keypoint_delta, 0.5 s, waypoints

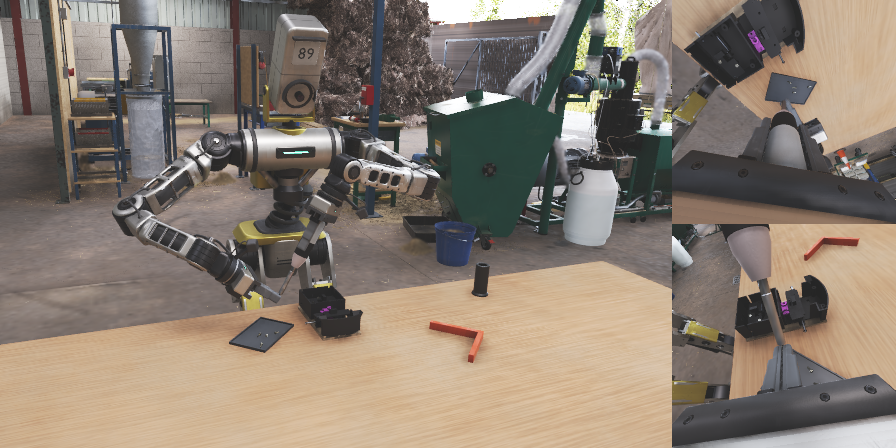R -134 556 1263, 74 60 30, 36 2 -93, 1. L -59 431 1290, -44 88 -17, -27 -30 -91, 36. Base. Camera 643, 1 28 96, 100 -3 0

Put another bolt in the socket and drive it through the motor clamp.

R500500500501500496498500505 L500499501503503508498497490 B500500500
